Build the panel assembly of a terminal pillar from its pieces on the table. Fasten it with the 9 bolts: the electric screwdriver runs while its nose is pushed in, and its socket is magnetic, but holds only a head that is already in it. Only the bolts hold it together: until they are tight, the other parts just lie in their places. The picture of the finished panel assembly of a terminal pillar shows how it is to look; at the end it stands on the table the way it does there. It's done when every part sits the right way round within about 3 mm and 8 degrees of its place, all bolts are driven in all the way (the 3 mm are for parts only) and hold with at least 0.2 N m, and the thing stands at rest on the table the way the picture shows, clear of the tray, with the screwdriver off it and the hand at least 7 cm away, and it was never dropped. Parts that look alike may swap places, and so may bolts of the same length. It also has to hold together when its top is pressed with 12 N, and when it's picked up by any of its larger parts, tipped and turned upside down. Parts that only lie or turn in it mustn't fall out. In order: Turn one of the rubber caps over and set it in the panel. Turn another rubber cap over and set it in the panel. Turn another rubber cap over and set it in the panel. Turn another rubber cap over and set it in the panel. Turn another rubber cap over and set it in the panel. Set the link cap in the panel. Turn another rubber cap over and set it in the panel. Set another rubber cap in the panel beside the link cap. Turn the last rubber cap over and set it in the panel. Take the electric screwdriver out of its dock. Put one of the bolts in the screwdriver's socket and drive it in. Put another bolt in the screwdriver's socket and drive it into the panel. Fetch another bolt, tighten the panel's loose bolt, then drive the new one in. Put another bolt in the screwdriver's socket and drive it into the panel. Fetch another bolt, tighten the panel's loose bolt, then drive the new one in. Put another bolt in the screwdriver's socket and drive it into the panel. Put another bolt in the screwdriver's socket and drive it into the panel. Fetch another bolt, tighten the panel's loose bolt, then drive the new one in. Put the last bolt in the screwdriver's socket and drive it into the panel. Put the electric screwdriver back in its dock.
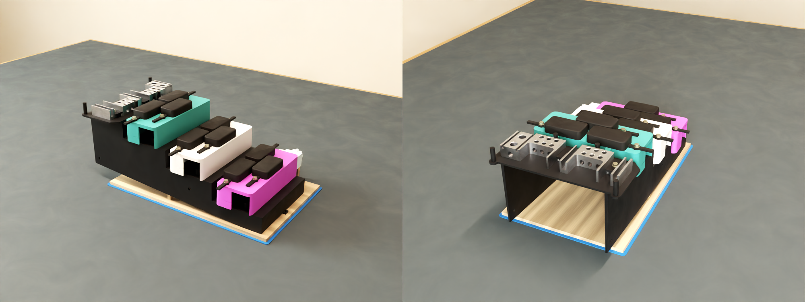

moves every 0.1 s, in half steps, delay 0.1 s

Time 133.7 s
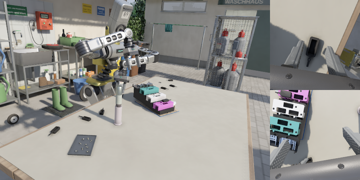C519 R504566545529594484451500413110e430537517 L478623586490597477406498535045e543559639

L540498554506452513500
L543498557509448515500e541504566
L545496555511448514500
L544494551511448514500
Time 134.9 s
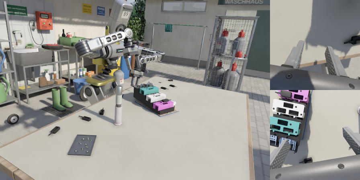C519 R504566545529594484451500413110e430537517 L506620621484597481437475426045e560562687

L542494553512446510500
L543496555512448512500
L543496555512448512500
L542496553512448512500
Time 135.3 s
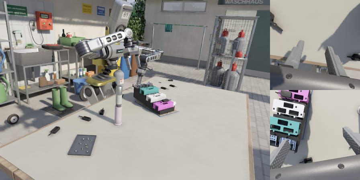C519 R504566545529594484451500413110e430537517 L515619633482597483474479406045e558561706

L544498553514448510500
L547496555514448510500e468480571
L545494557514448512500
L542500553512450510500
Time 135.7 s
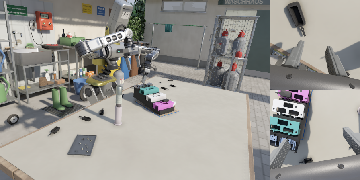C519 R504566545529594484451500413110e430537517 L525618645480597484516487402045e552558723

L537508546512456508500
L529514535509464506500
L519520527507474505500
L511522516505486503500
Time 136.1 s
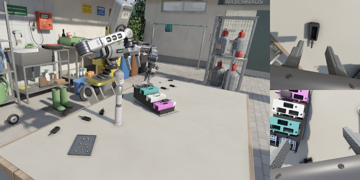C519 R504566545529594484451500413110e430537517 L533619655479597485548497412045e544556735

L505520505
L500514500
hold
L500500500
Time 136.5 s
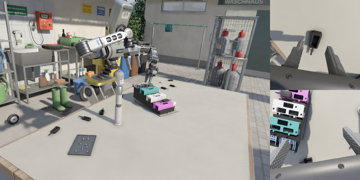C519 R504566545529594484451500413110e430537517 L535623657478597486554500416045e543557736

hold
hold
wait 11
L500508500
L500516498
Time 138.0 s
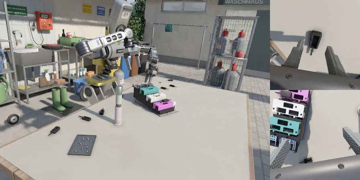C519 R504566545529594484451500413110e430537517 L535623657478597486554500416045e543557736

L498526498
L498534498
L498532498
L498526500
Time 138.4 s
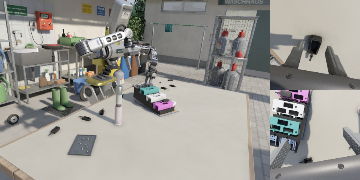C519 R504566545529594484451500413110e430537517 L534630657478597486554500416045e544559735

L498518500
L500516500502498500500
L502512500
L500508502500500500500
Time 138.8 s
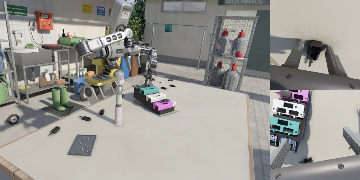C519 R504566545529594484451500413110e430537517 L534634657478597487554501416045e544560734

hold
hold
L500500500500500500460
L500500500500500500460
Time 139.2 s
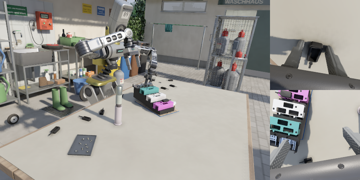C519 R504566545529594484451500413110e430537517 L534634657478597486554500416044e544561734

L500500500500500500470
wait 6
L502494500
L502486500
L500472500
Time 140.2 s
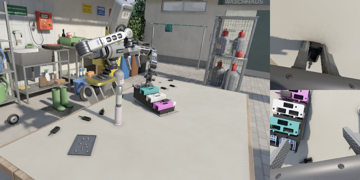C519 R504566545529594484451500413110e430537517 L534634657478597486554500416025e544561734

L500460500
L500456500
L500456498
L500464498e500482502
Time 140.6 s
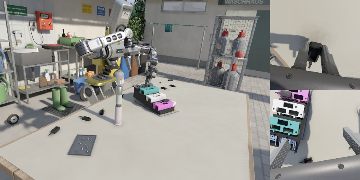C519 R504566545529594484451500413110e430537517 L534626657478597486554500416025e544558735

L500476500
L500488500
hold
hold
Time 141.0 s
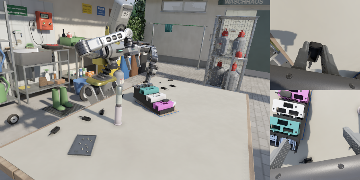C519 R504566545529594484451500413110e430537517 L534620657478597486554500416025e544556735

hold
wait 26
R500500502502500500500 L500498498498502500500
R506500509506498499500 L501494494494506503500
R512502520513498496492 L502486487489510506500
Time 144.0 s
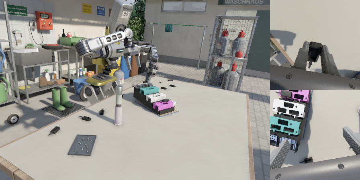C519 R504566545530594485451501413110e430537517 L534620657478596486553500415025e544556736

R518504533523496492500 L506474475481516510500
R523504547533494490492 L508464464474524511500
R529504558542492486500 L506456456466530512500
R533506567548492485492 L507452452460530513500
